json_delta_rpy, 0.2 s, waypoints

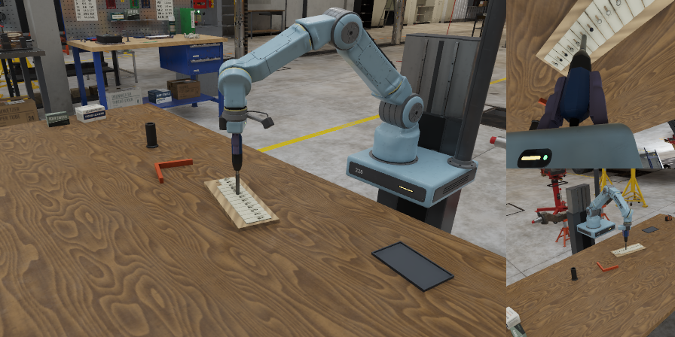R 658 -130 162, 0 1 -100, 71 71 1, 28. Base. Camera 1269 695 551, -58 -71 -40, -78 63 0

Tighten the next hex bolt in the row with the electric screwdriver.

{"arm": {"position": {"x": -2.6, "y": -7.4, "z": 0.0}, "rotation": {"roll": 2.8, "pitch": -0.9, "yaw": 0.0}, "grip": 0.00}}
